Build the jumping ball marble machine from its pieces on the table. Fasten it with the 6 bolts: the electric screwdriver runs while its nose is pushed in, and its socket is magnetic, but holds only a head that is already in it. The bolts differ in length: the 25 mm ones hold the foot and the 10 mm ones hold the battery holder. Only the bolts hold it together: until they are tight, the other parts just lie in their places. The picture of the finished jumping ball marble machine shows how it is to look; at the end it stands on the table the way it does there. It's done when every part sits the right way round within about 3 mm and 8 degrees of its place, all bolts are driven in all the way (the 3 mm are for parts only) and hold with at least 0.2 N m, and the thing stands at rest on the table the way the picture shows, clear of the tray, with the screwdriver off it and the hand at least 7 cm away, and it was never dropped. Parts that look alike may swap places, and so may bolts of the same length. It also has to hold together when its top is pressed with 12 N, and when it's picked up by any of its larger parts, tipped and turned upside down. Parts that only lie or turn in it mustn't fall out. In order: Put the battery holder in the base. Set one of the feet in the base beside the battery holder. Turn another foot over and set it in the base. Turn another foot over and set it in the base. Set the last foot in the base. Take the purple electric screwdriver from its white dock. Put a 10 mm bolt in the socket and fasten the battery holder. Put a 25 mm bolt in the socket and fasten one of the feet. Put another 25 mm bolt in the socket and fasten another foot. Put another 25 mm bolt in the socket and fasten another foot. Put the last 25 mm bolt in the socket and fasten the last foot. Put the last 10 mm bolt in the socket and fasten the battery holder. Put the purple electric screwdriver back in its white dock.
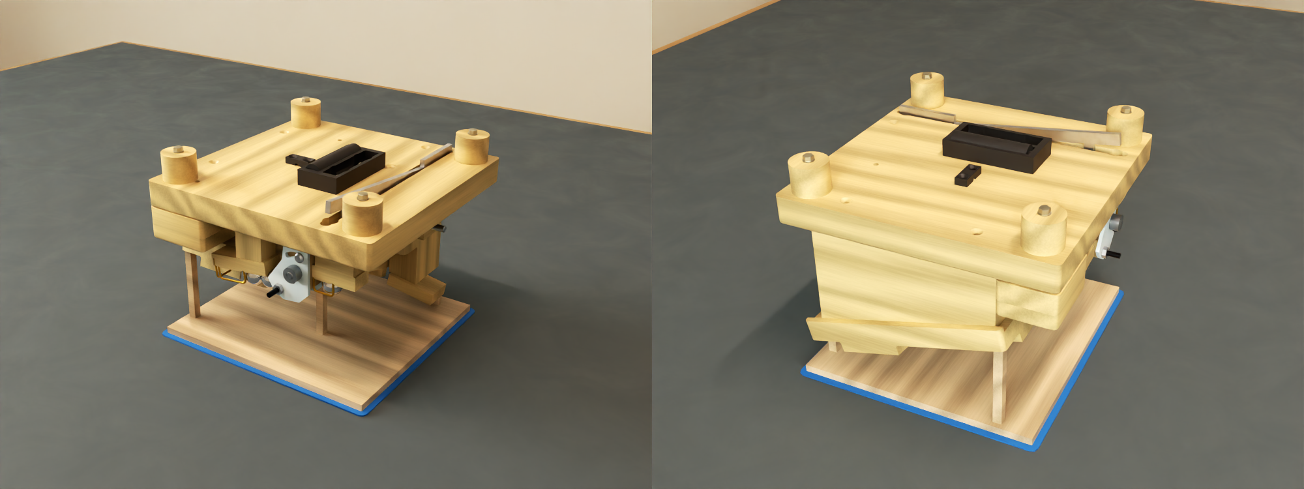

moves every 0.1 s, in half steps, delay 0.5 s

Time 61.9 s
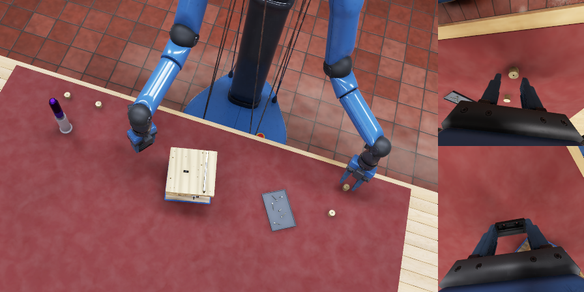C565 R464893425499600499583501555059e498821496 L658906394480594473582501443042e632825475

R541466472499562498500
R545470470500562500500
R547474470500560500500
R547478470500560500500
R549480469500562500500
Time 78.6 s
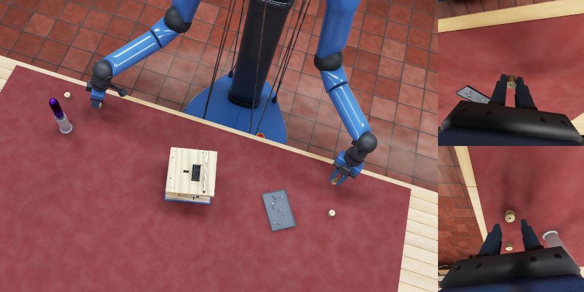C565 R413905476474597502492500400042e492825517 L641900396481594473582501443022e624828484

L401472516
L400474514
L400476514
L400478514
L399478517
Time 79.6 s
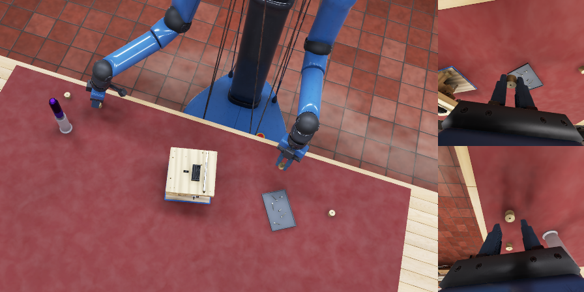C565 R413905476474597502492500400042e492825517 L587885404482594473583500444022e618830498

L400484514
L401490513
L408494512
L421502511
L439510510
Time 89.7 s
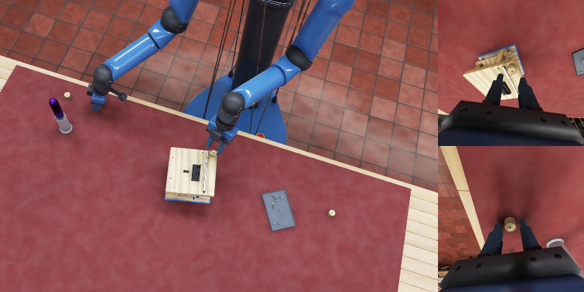C565 R412912476474597502492500400030e489824515 L527872413481594473583500444034e598826481

hold
hold
R500498500
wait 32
R502494499
R506486499
R519478493497500499500
R534470487494502494500
R552468479490504483500 L503500501
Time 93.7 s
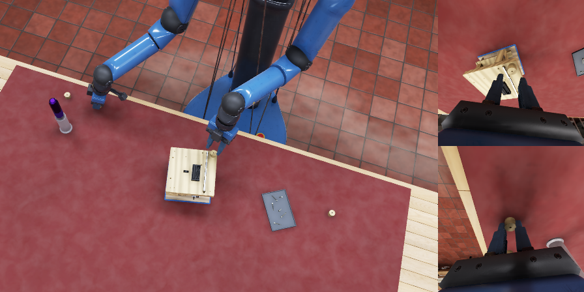C565 R412912476474597502492500400021e489824515 L527872413481594473583500444034e598826481

R566468471481504472500
R574470469475506461500
R579472468470508453500
R582470466467510450500
R583468464466510448500
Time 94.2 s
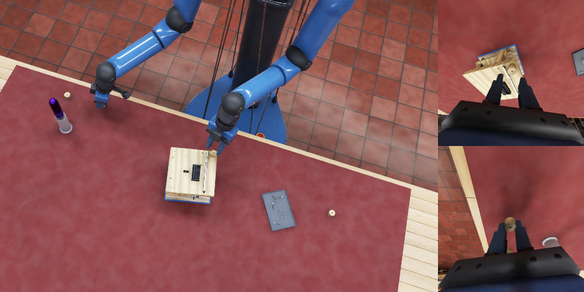C565 R418906474478598499491497400021e494826517 L527872413481594473583500444034e598826481

R583468464466508448500
R582468466466508448500
R582466466466510448500 L497496502503504505500
R579464466466510448500 L491492508509508511503
R578462467466508448500 L483484514517514522500
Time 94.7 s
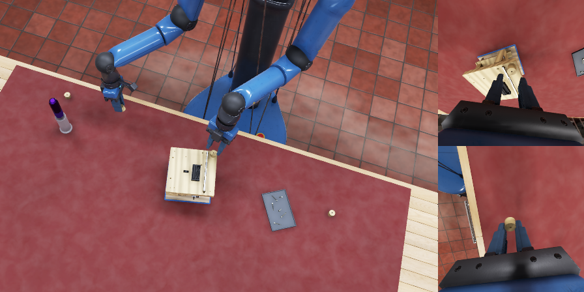C565 R440898465516595474479477405021e498827521 L527872413481594473583500444034e598826482

R576462468466510448500 L475476521524520534505
R575462470467510447500 L467468526528526541500
R575462470466510448500 L459462533532528544504
R572460468467510450500 L456460535535528544500
R568460470467510450500 L455462538533528545500
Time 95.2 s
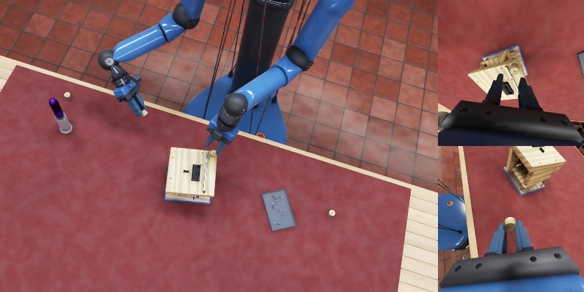C565 R462889455552565444457464417021e499828523 L525871414474594478580508440034e599826481

R566458471466508448500 L458466536529526543500
R565456472466508448500 L464474534527522535500
R558458473469510454500 L470482529518514524500
R550462475473508458500 L478490522510508513505
R542468480479506468500 L486494515504504507500
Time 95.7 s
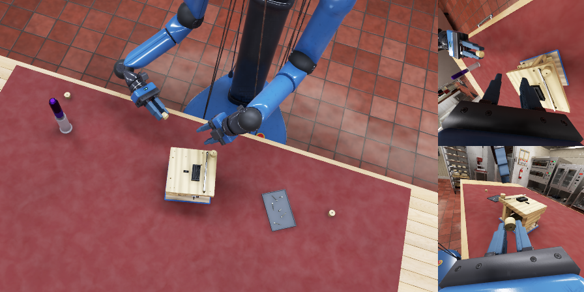C565 R483878446566514426433467434021e503828525 L515862423438577516551554433040e600825477

R530474485486504480500 L492498509
R519482489
R511488491 L498500501500500500497
R504494495500500500500 L498500501
hold
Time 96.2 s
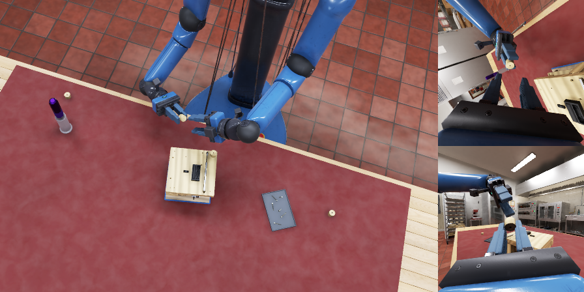C565 R499866439555464425417483447021e505828522 L506857430426555538525575439040e598823472

L500500500500500500507
hold
hold
hold
hold
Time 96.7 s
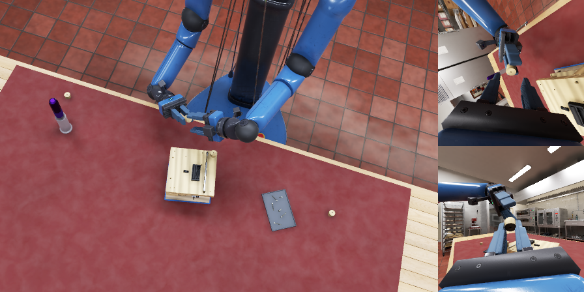C565 R503863436552458426415486449021e507829522 L505857431425555538524576439045e598823473

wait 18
L498502504
L493506508
L488510516
L484516521
L485516518
L491510512
L497506506
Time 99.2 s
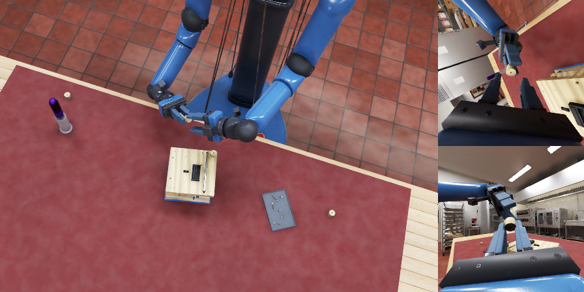C565 R503863436552458426415486449021e507829522 L505857432425555538524576439042e598823473

hold
hold
L500500500500500500472
hold
L500498500
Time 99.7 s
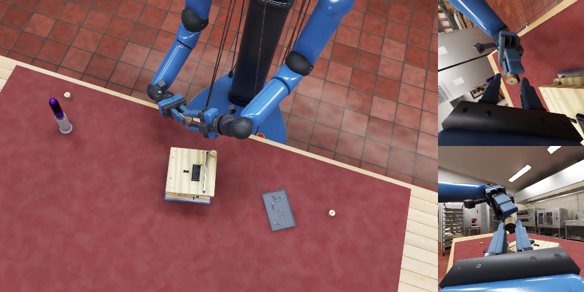C565 R503863436552458426415486449021e507829522 L501861436425555538524576439042e597824474

hold
hold
hold
hold
hold
L501500502500500500490
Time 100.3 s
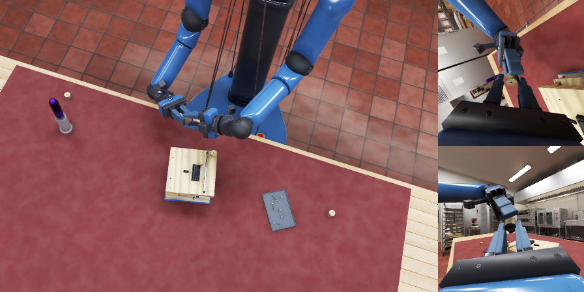C565 R503863436552458426415486449021e507829522 L501861436425555538524576439025e597824475

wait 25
R500500500500500500515
hold
hold
hold
R499500503 L499498498
R495506507 L501496495
R489514513 L502492487
R475526524501500502500 L500490477499500498500
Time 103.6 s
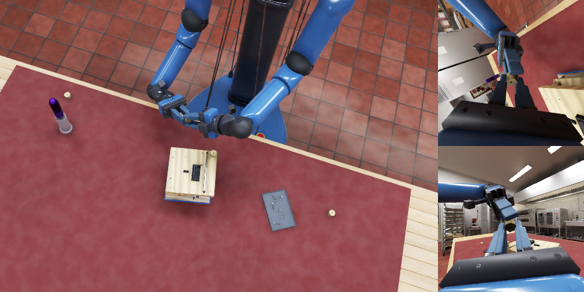C565 R503863436552458426415486449025e507829521 L501861436425555538525575439022e598824475

R460534535504498507500 L497492467494500494500
R438530541509496520500 L487506461483500487500
R422526541516492532500 L477522460472502479500
R414520538522488543500 L471532461461502472500
R409514539525488550500 L470538464452502465500
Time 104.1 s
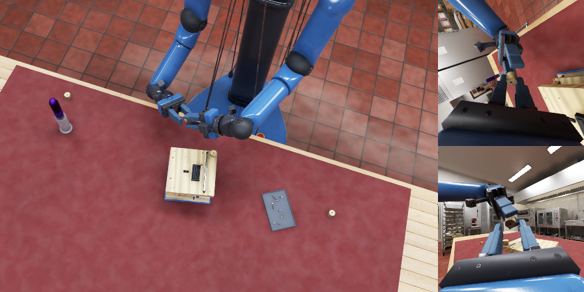C565 R502864438552458426415486449036e505828520 L502860435425555538525576439022e597824474

R407510540528488556500 L474540467448502463500
R406508538528486556504 L478542469449500465500
R404504534528486556500 L481540474455500466500
R401500532528488556500 L484538477461502472500
R397496534528488556500 L489532485474500483500
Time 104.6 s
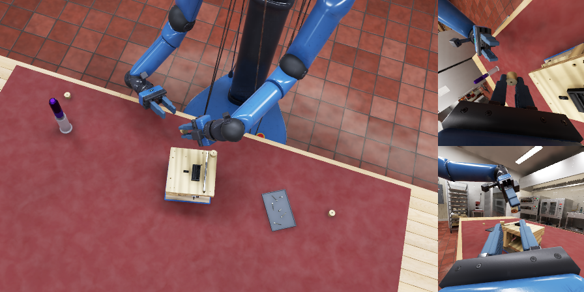C565 R484872448563480425423474442036e495826520 L497864424436572526534557425022e590819468

R398492536528486556503 L494526494488500491500
R399488537528486556500 L499518498495500496500
R398484536526488557500 L500510500
R398480536526488557500 L501504502
R396478537529486557500
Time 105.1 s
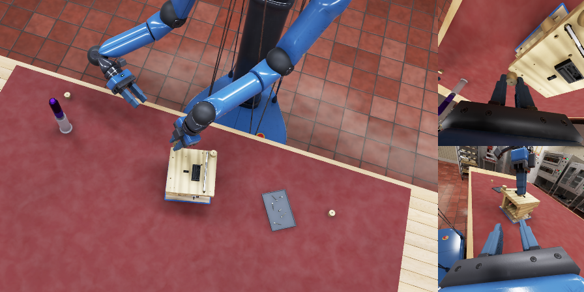C565 R457874459568534435450457425036e487825522 L491875416463592490543507410022e578814469

R394476536529486557505
R393472534528488556500 L500500500
R393468534528488556500
R394468533528488556500
R401472532526488552497
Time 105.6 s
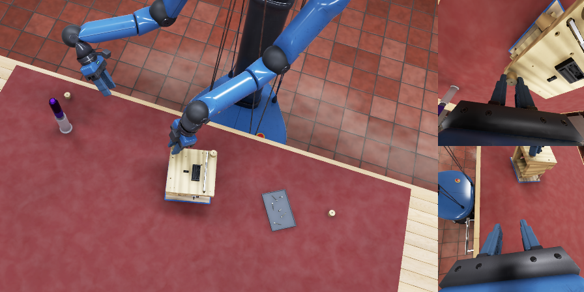C565 R429871469544579457482460410039e479821520 L490880415467593485543500410022e575813469

R410478529522488545500
R425488522515492533500
R445498516510496522500
R470508508
R490512503
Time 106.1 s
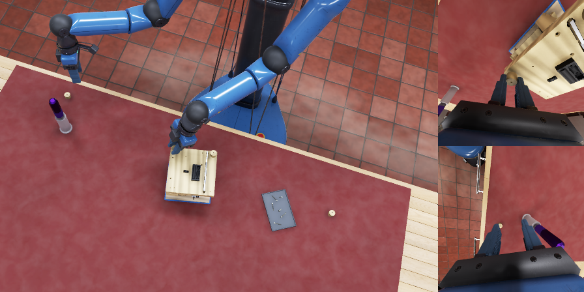C565 R399864479500599484509484402044e474818516 L490880415467593485543500410022e575813469

R497506502
hold
hold
hold
hold
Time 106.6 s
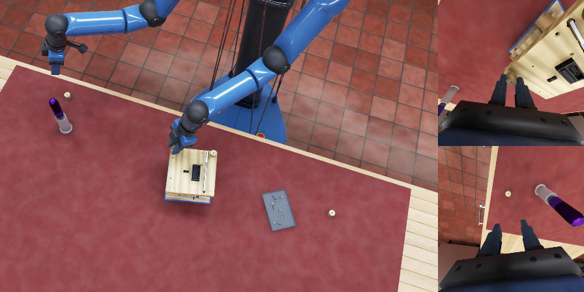C565 R382862485475597495518500402041e471816515 L490880415467593485543500410022e575813469

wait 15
L500502500
L499506498
L498508497
L501508497
L502506499500500500514
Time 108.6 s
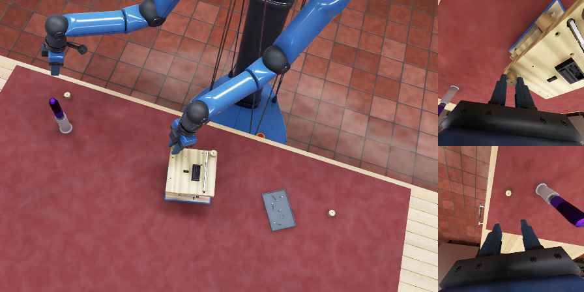C565 R382863485475597495518500402041e471816515 L490880415467593485543500410022e575813469

L500502500500500500511
hold
hold
L500500500
hold
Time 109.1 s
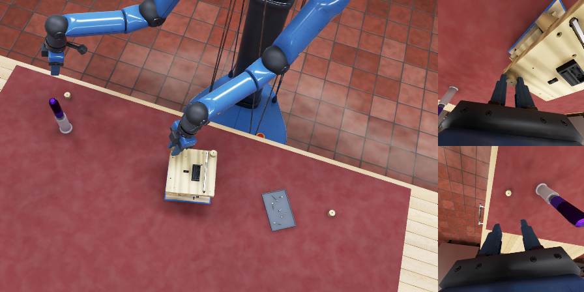C565 R382863485475597495518500402041e471816515 L490882415467593485543500410022e575813469

hold
hold
hold
hold
hold
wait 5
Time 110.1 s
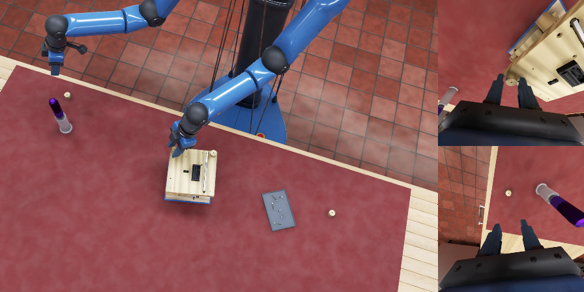C565 R382863485475597495518500402041e471816515 L490882415467593485543500410033e575813469

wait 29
L500494500
L500486500
L500470500
L501450502
L501430502
L501414502
L500404500
L497400499500500500500
L497402499
L500408500
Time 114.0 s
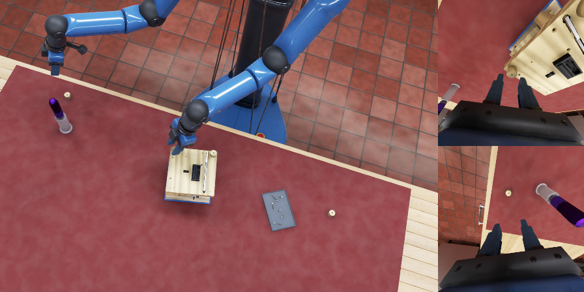C565 R382863485475597495518500402041e471816515 L490875415467593485543500410033e575813469

L500420500
L500440500
L500466500
L500494500
L500508500
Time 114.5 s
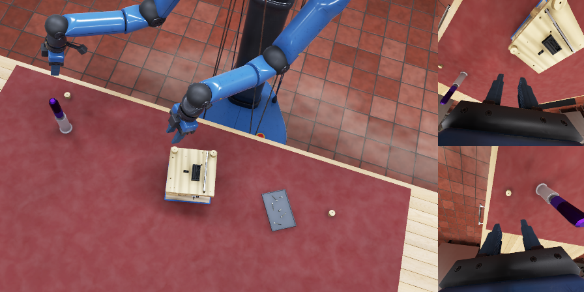C565 R382863485475597495518500402041e471816515 L490849415467593484543500410033e574812469

hold
hold
hold
hold
hold
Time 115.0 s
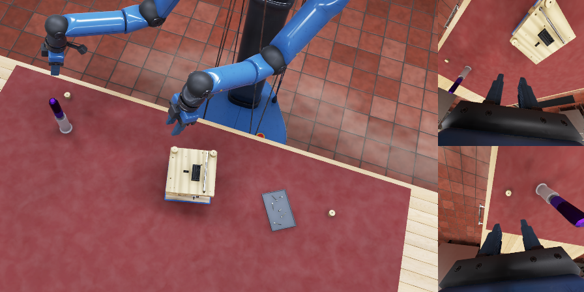C565 R382863485475597495518500402041e471816515 L490836415467593484543500410033e571810467

R500500500 L500502500
R500508500e502510499 L500510500e500510500
R500522500e502524499 L501522502e500524500
R502536499e502538499 L501536502e500538500
R500546500e502550499 L500546500e500548500
R500554500e500558500 L500554500e500558500
R500560500e500566500 L500560500e499564498
R500562500e500574500 L502562499e496572498
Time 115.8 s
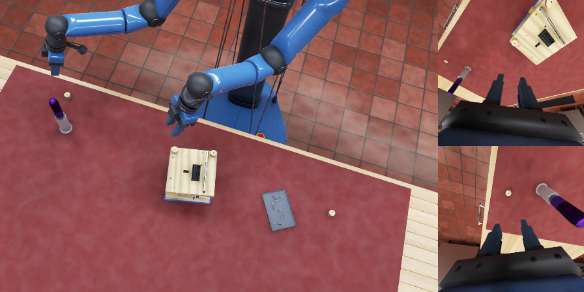C565 R381864485475597495518500402041e471817515 L490838415467593484543500410033e572811467

R500562500e497580499 L502560499e495578496
R500558500e496584498 L500556500e493580495
R500550500e496586498 L498550501e490578494
R500540500e495580499 L500540500e489572493
R498528501e494568497 L500528500e489562493
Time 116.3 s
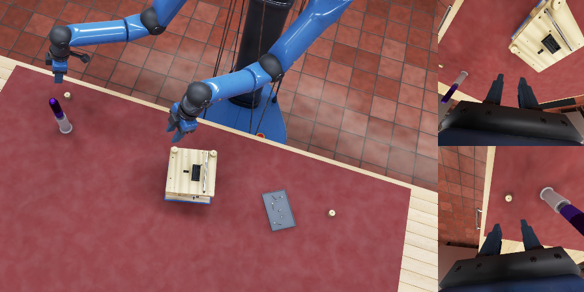C565 R382878485474597495518500402041e471829515 L490852415467593484543500410033e572823467

R498512501e494552497 L500512500e489546493
Re495532499 L500502500e492526493
hold
hold
hold
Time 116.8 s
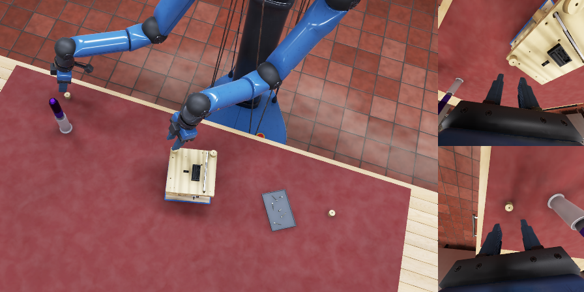C565 R382893485474596495518500402041e472842515 L490867415467593484543500410033e573836468

hold
hold
hold
hold
hold
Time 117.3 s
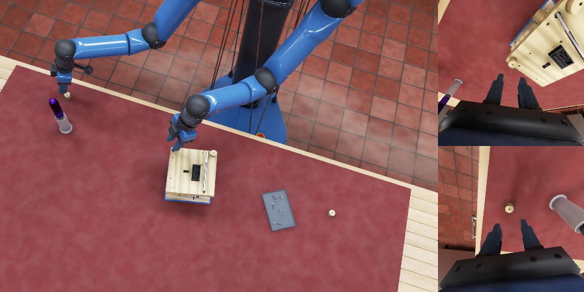C565 R381894485475597495518500402041e471848515 L490868415467593484543500410033e572842467

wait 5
R500500500
R500506500
R500514500
R500526500
R498538501
R498544501
R498544501
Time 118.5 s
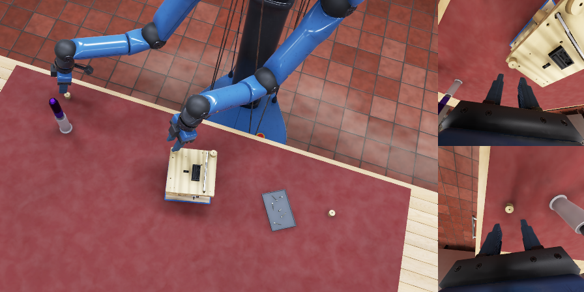C565 R382895485475597495518500402041e471848515 L490869415467593484543500410033e572842467

R498540501
R500536500
R500528500
R500518500
R500506500
